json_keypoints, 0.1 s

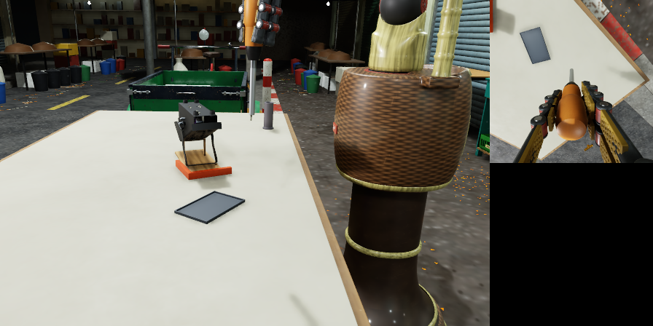R 463 563 398, 11 10 -99, -72 70 -1, 34. Base. Camera 454 1289 400, 3 -95 -31, -100 -3 1
{"arm": {"points": [448.8, 551.5, 516.4, 482.0, 544.2, 398.2, 443.2, 582.0, 397.4]}, "base": [0.0, 0.0, 0.000]}

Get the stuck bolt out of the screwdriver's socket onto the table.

{"arm": {"points": [448.8, 551.3, 517.3, 476.4, 549.6, 399.0, 448.9, 576.4, 398.4]}, "base": [0.0, -0.2, -0.001]}
